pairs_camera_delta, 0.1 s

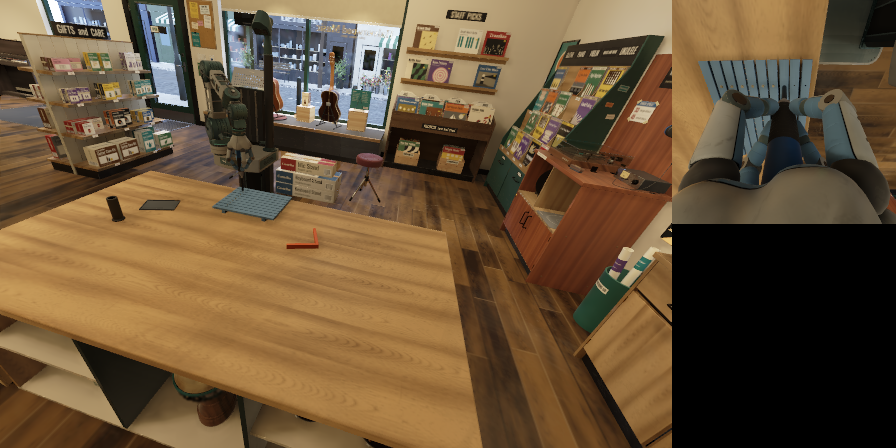R -479 -290 1414, -11 85 51, 85 -19 50, 25, tips 0 -23 156, 23 0 155, 0 22 156, -21 0 156. Base. Camera 695, 10 -85 -51

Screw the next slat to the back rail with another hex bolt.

position x=+0 y=+1 z=+0 grip=-15 thumb thumb_x=-1 thumb_y=+15 thumb_z=-7 index index_x=-26 index_y=-1 index_z=-15 middle middle_x=-7 middle_y=-23 middle_z=-13 ring ring_x=+28 ring_y=-2 ring_z=-17
